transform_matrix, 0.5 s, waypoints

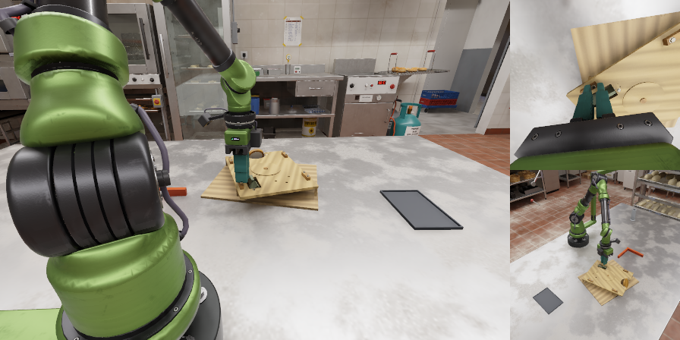R 339 -105 58, 0 0 -100, 98 -19 0, 11. Camera -174 -122 314, 90 -2 -43, -3 -100 -1
matrix: 0.191 0.982 -0.004 0.339 0.982 -0.191 -0.005 -0.105 -0.005 -0.003 -1.000 0.058; gripper: 0.011

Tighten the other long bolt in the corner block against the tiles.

matrix: -0.288 0.957 -0.002 0.342 0.957 0.288 -0.005 -0.106 -0.005 -0.003 -1.000 0.057
